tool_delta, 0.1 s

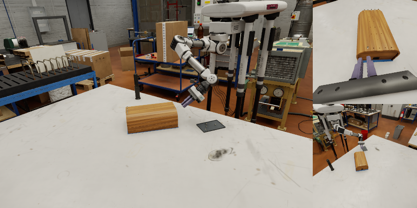R 141 526 1090, -77 63 -10, -25 -16 95, 12. Base. Camera 661, -2 42 90, 100 5 0

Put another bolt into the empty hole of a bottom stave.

R464481478504475481500
